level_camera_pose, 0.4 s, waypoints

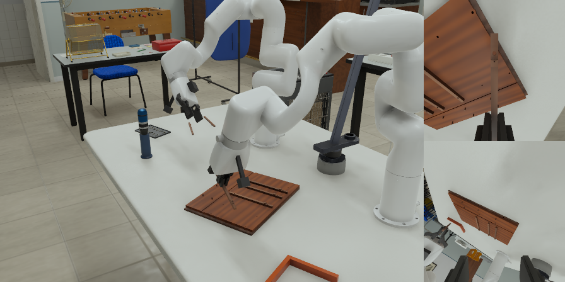R -84 500 1462, 36 65 -67, 49 48 73, 56. L 18 551 1042, -20 92 34, -91 -4 -42, 6. Camera 688, -1 39 92, 100 3 0
R479625615536565433549548573056 L505638510480592534409496458006

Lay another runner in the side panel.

R478629636529581448563525573056 L504647506496600506435502424000
